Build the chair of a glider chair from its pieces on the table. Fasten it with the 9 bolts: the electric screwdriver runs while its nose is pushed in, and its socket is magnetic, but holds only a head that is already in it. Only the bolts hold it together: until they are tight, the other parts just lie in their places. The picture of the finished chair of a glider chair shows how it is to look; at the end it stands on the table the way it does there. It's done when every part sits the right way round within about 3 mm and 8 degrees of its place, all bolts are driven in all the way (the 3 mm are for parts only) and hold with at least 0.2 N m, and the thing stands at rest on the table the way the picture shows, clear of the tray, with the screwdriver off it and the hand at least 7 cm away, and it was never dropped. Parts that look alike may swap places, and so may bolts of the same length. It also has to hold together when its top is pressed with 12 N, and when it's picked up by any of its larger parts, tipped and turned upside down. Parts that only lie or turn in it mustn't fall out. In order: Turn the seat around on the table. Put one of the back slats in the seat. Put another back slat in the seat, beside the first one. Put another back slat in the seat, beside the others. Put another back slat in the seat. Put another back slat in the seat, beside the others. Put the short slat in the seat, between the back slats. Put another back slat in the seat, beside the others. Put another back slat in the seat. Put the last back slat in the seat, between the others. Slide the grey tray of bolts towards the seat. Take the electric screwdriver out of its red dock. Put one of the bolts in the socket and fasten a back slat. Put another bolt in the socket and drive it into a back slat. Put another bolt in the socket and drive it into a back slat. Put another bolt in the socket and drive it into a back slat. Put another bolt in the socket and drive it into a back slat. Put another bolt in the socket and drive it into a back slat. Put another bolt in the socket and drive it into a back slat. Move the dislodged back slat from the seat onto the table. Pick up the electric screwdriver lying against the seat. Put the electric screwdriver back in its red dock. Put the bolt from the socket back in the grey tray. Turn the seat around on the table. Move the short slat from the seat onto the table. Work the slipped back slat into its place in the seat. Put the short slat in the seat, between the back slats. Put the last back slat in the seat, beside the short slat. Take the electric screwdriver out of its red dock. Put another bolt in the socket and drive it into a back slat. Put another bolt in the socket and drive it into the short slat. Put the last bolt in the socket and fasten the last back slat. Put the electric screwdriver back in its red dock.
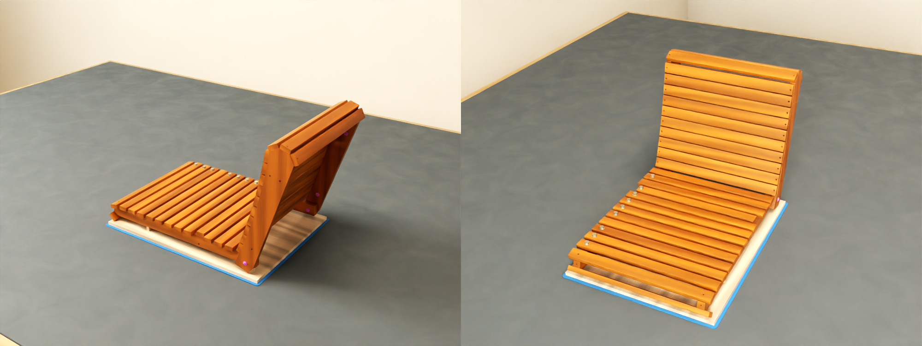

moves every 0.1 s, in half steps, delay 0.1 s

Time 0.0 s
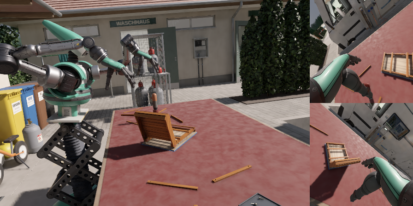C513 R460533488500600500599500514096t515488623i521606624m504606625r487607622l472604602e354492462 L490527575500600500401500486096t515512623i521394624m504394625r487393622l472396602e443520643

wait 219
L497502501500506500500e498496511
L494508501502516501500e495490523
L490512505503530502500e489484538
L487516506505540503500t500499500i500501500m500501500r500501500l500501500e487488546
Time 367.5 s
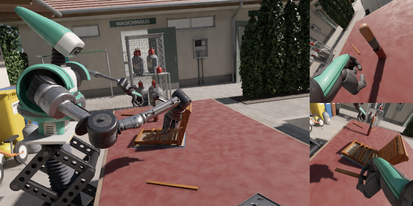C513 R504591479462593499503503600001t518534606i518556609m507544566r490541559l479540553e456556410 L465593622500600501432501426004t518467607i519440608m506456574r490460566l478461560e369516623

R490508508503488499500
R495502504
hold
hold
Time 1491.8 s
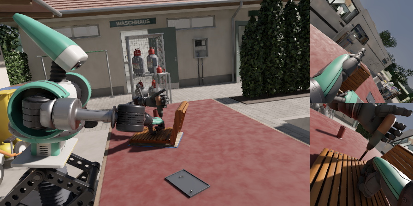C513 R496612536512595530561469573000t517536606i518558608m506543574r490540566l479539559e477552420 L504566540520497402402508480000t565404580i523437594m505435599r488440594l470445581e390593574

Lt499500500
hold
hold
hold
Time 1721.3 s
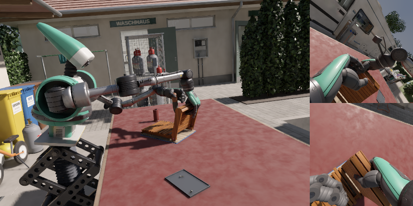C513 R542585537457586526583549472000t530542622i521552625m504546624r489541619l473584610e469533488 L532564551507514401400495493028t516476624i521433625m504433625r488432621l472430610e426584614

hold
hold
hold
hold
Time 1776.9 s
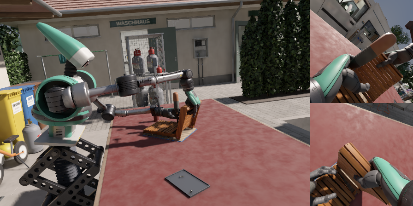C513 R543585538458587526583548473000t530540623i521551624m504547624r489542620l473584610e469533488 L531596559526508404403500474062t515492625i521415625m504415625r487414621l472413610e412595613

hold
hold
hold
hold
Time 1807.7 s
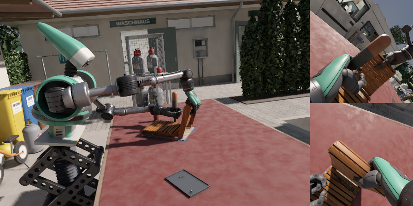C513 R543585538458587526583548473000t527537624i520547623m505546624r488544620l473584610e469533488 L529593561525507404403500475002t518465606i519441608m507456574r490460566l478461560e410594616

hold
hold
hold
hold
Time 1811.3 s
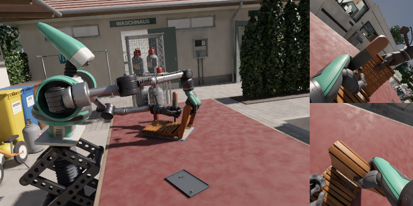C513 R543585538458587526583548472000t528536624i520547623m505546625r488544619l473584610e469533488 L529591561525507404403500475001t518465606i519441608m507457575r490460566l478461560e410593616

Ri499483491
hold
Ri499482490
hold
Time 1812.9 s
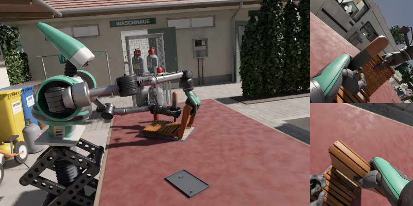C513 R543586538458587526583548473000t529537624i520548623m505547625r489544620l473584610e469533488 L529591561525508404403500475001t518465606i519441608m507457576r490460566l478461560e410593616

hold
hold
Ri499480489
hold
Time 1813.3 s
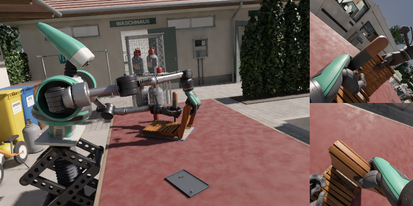C513 R543586538458587526583548473000t528537624i520548624m505547625r489544620l473584610e469533488 L529591561525508404403500475001t518465606i519441608m507457576r490460566l478461560e410593616

hold
hold
Rt494544474
hold
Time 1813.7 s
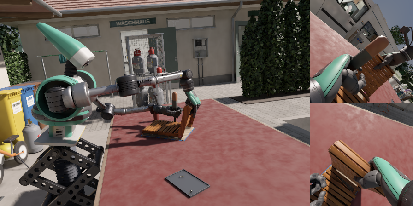C513 R543586538458587525583548473000t528537624i520548624m505547625r489544620l473584610e469533488 L529591561525508404403500475001t518465606i519441608m507457576r490460566l478461561e410593616

hold
Rt494545473
Rt495545473i499482490
hold
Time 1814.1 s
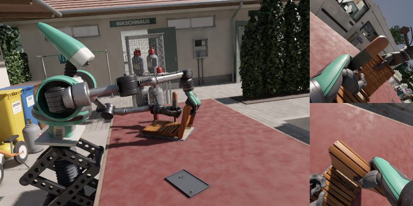C513 R543586538458587526583548473000t528537624i520547623m505546625r489544620l473584610e469533488 L529591561525508404403500475001t518465606i519441608m507457576r490460566l478461561e410593616

hold
hold
hold
Ri498483490
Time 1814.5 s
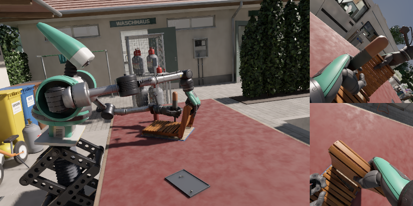C513 R543586538458587526583548473000t529537624i521547623m505546625r489544620l473584610e469533488 L529591561525507404403500475001t518465606i519441608m507457575r490460566l478461561e410594616

hold
hold
hold
hold
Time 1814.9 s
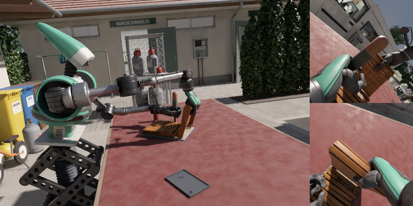C513 R543586538458587526583548473000t528537624i521547623m505547625r489544620l473584610e469533488 L529591561525507404403500475001t518465606i519441608m507457576r490460566l479461561e410593616

hold
hold
Ri498481490
hold
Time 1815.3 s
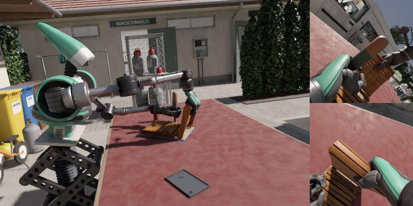C513 R543586538458587526583548473000t528537624i521547623m505547625r489544620l473584610e469533488 L529591561525508404403500475001t518465606i519441608m507457576r490460566l478461560e410593616

hold
hold
hold
hold
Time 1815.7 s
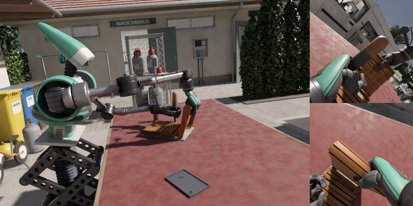C513 R543586538458587526583548473000t528537624i520547623m505546625r489544620l473584610e469533488 L529591561525508404403500475001t518465606i519441608m507457576r490460567l479461561e410594616

Rt495545474
hold
hold
hold
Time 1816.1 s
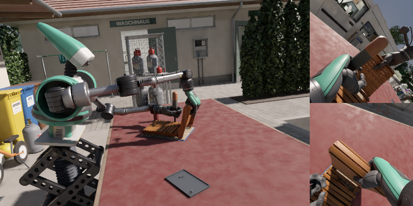C513 R543586538458587526583548473000t529537624i520547623m505547625r489544620l473584610e469533488 L529591561525507404403500475001t518465606i519441608m507457576r490460566l479461561e410594616

hold
hold
hold
Ri499481489
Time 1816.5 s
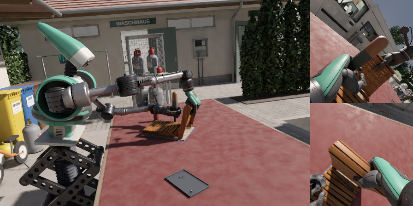C513 R543586538458587526583548473000t529537624i520548624m505547625r489544620l473584610e469533488 L529591561525507404403500475001t518465606i519441608m507457576r490460566l478461561e410594616

hold
hold
hold
hold
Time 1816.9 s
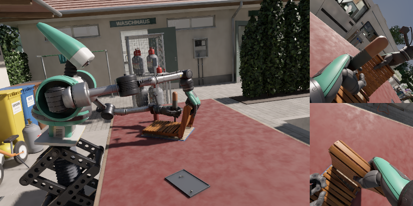C513 R543586538458587525583548473000t529538624i520548624m505547625r489544620l473584610e469533488 L529591561525507404403500475001t518465606i519441608m507458576r490460566l478461561e410594616

hold
Rt494545473i499482490
hold
hold
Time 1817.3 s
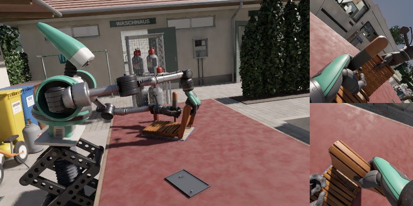C513 R543586538458587526583548473000t529537624i520548623m505547625r489544620l473584610e469533488 L529591561525507404403500475001t518465606i519441608m507457576r490460567l478461561e410594616

hold
hold
Lm499499499
hold
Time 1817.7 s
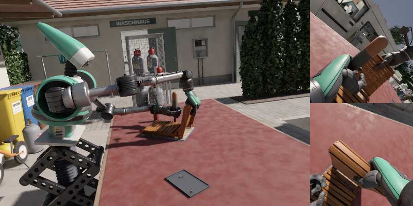C513 R543586538458587526583548473000t529537624i520547623m505547625r489544620l473584610e469533488 L529591561525507404403500475001t518465606i519441608m507457576r490460567l479461561e410594616

hold
hold
hold
Rt495545473
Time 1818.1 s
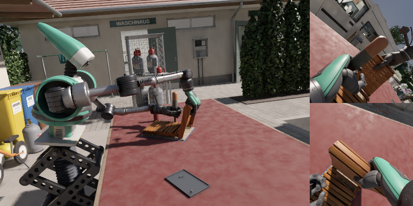C513 R543586538458587526583548473000t528537624i520548623m505547625r489544620l473584610e469533488 L529591561525507404403500475001t518465606i519441608m506458576r490460567l479461561e410594616

hold
hold
hold
hold
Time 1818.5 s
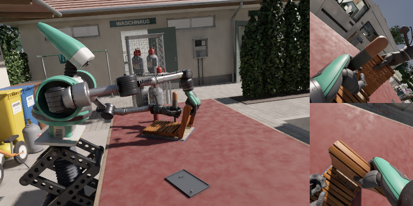C513 R543586538458587526583548473000t529537624i520547623m505547625r489544620l473584610e469533488 L529591561525507404403500475001t518465606i519441608m506458576r490460567l479461561e410594616

hold
hold
hold
hold
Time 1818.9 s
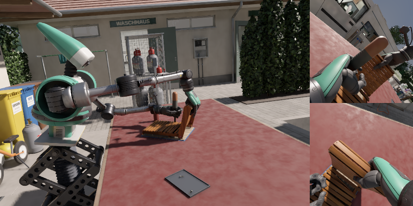C513 R543586538458587525584548473000t529537624i520548623m505547625r489544620l473584610e469533488 L529591561525507403403500475001t518465606i519441608m506458576r490460566l478461561e410594616

hold
hold
hold
hold
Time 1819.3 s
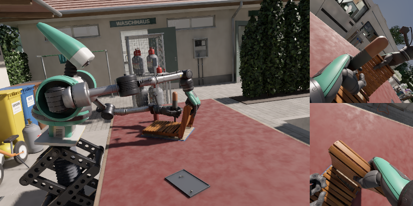C513 R543586538458587525584548473000t529537624i520548623m505547625r489544620l473584610e469533488 L529591561525507404403500475001t518465606i519440608m506458576r490460566l478461561e410594616

Rt494544474
hold
hold
Rm501487492
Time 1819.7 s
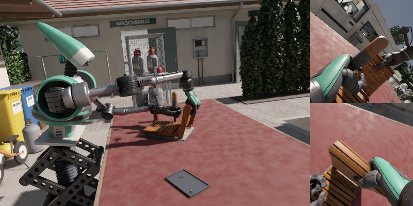C513 R543586538458587525583548473000t529538624i520548623m505547625r488545620l473584610e469533488 L529591561525507404403500475001t518465606i519440608m506458576r490460566l478461561e410594616

Rm501488493
hold
hold
hold
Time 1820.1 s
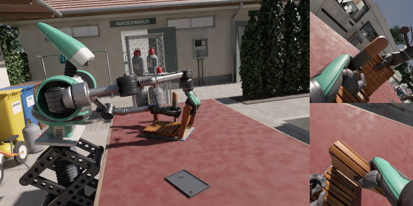C513 R543586538458587526584548473000t529538624i520548624m503547625r489544620l473584610e469533488 L529591561525507404403500475001t518465606i519440608m506458576r490460566l478461561e410594616

hold
hold
hold
hold
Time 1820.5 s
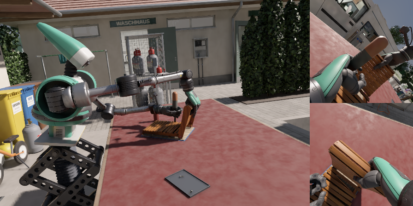C513 R543586538458587526584548473000t529537624i520548623m503547625r489544620l473584610e469533488 L529591561525508404403500475001t518465606i519440608m506458576r490460566l478461561e410593616

hold
hold
hold
hold
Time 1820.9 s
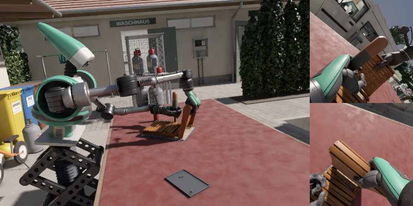C513 R543586538458587525584548473000t529538624i520548624m503547625r488545620l473584610e469533488 L529591561525507404403500475001t518465606i519440608m506458576r490460566l478461561e410594616

hold
Ri499480489
hold
hold
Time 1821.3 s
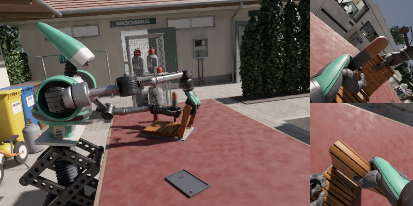C513 R543586538458587525584548473000t528538624i520548624m503547625r489544620l473584610e469533488 L529591561525507404403500475001t518465606i519440608m506458576r490460566l478461561e410594616

Ri499480489
hold
hold
hold
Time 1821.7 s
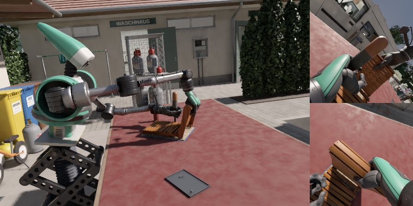C513 R543586538458587525584548473000t529538624i520548624m503547625r489544620l473584610e469533488 L529591561525507404403500475001t518465606i519440608m506458576r490460566l478461561e410593616

hold
Rr500498499
hold
hold
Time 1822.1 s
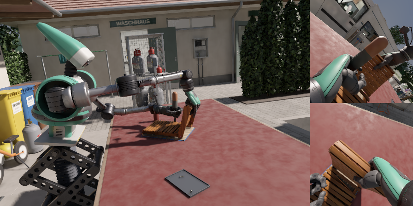C513 R543586538458587525584548473000t528537624i520548624m503547625r488544620l473584610e469533488 L529591561525508404403500475001t518465606i519440608m506458576r490460566l478461561e410594616

hold
Ri499482490
Rt494545473
Rr501497499
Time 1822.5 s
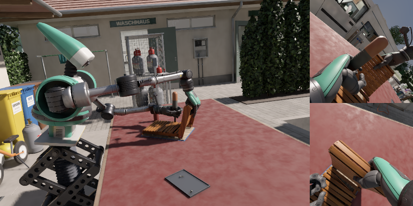C513 R543586538458587525584548473000t529537624i520547623m503547625r488544620l473584610e469533488 L529591561525507403403500475001t518465606i519440608m506458576r490460567l479461561e410594616

hold
hold
hold
hold
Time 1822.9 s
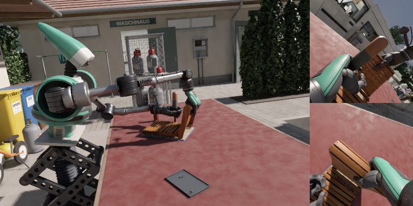C513 R543586538458587525584548473000t529537624i520548623m503547625r488544621l473584610e469533488 L529591561525507404403500475001t518465606i519440608m506458576r490460567l478461561e410594616

Rt495544474
hold
hold
hold
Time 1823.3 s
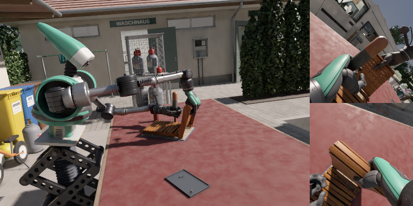C513 R543586538458587525584548473000t529537624i520548623m503547625r488544621l473584610e469533488 L529591561525507404403500475001t518465606i519440608m506458576r490460567l478461561e410594616

Ri499481490
hold
Rt494544474
Ri499481489
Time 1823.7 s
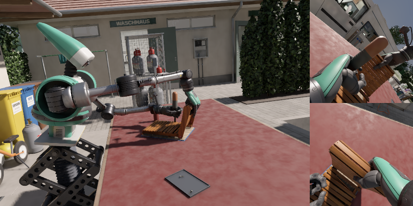C513 R543586538458587525584548473000t529537624i520548624m503547625r488544621l473584610e469533488 L529591561525507403403500475001t518465606i519440608m506458576r490460566l478461561e410594616

hold
Ri499480489
hold
hold
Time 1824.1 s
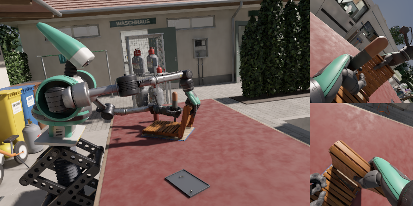C513 R543586538458587525584548473000t529538624i520548624m503547625r489544621l473584610e469533488 L529591561525507403403500475001t518465606i519440608m506458576r490460566l478461561e410594616

hold
hold
Ri499480488
hold
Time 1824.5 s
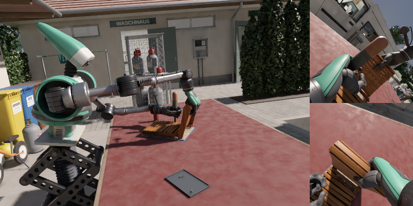C513 R543586538458587525584548473000t528538624i520548624m503547625r489544621l473584610e469533488 L529591561525507404403500475001t518465606i519440608m506458576r490460566l478461561e410594616

hold
Ri499482490
L499500502
L499504502
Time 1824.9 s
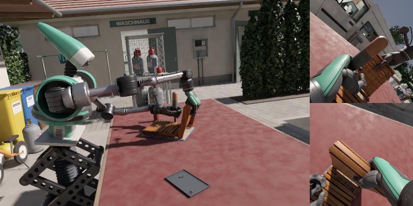C513 R543586538458587526584548473000t529537624i520548623m503547625r489544620l473584610e469533488 L529591561525507403403500475001t518465606i519440608m506458576r490460566l478461561e410594616

Ri499481490
L499506502
hold
Ri499481489
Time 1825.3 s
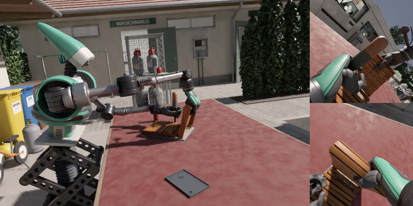C513 R543586538458587525584548473000t529537624i520548624m503547625r489544621l473584610e469533488 L529592561525507404403500475001t518465606i519440608m506458576r490460566l478461561e410594616

hold
Rt494545473i499482490
hold
hold
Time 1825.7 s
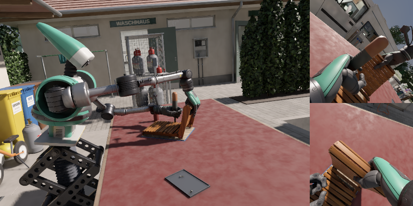C513 R543586538459587525584547473000t529537624i520548623m503547625r489544621l473584610e469533488 L529592561525507404403500475001t518465606i519440608m506458576r490460567l479461561e410594616

hold
hold
hold
hold
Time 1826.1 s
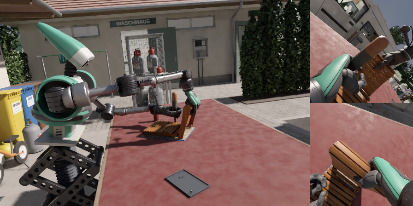C513 R543586538459587525584547473000t529537624i520548623m503547625r488544621l473584610e469533488 L529592561525507404403500475001t518465606i519440608m506458576r490460567l479461561e410594616

Ri499481489
hold
R499502497t498537481i499484492m502490494r500498498
Rt497515495i500494497m501496498r500499499
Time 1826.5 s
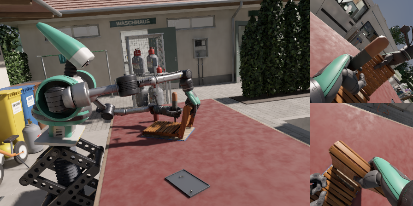C513 R543586538459587525584547473000t528537624i520548624m503547625r488544621l473584610e469533488 L529592561525507403403500475001t518465606i519440608m506458576r490460566l479461561e410594616

Rt500499500i500501500m499500500r500501500
R499502497m499501500l500502500
Rt499498500i500502500m499502500r500502500l500503500
Rt500498500i500503501m500503500r500503500l501500500
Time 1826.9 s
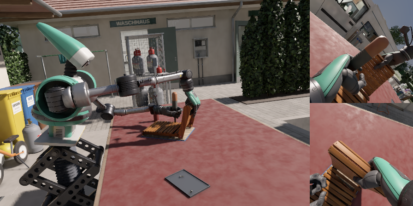C513 R543586538458587526583548473000t529535624i520549624m503548626r488545620l473585610e469533488 L529592561525507404403500475001t518465606i519440608m506458576r490460566l479461561e410594616

Rt498496500i500506501m499506500r500507501l500504499
Rt492491500i500513501m500512499r500517502l500509497
Rt489484499i500518501m500518500r500521502l499514494
Rt488482499i501521501m501520500r500522501l501511495
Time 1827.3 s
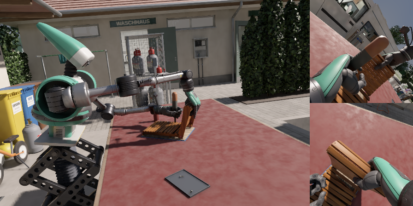C513 R543586538458587526583548472010t527530624i520555624m503554625r488552621l472591608e469533488 L529592561525508404403500475001t518465606i519440608m506458576r490460566l479461561e410594616

Rt493483500i501520501m501519501r500521500l501508496
Rt497485500i501519500m501518500r499520499
Rt499484501i500518500m501520500r500516500
Rt500485501i500516500m500519500r500518500
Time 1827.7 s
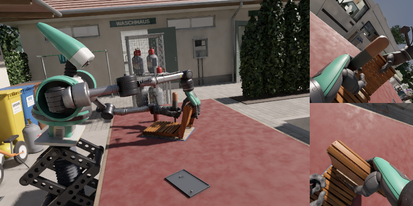C513 R543586538458587526583549472055t516509624i521581626m504578626r488579622l472603603e469534488 L529592561526508404403500474001t518465606i518441608m506457575r490460567l479461560e410593616

Rt500491500
Rt500498500
Rt500501499
hold
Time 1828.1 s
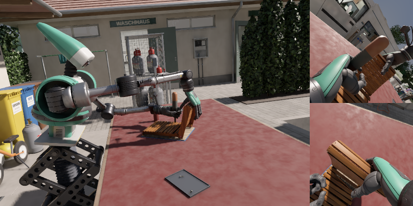C513 R543586538458587526583549472086t515496625i521596626m504597626r488597622l472604603e469534488 L529592561525508404403500474001t518465606i518441608m506457575r490460566l479461560e410593616

hold
hold
hold
hold
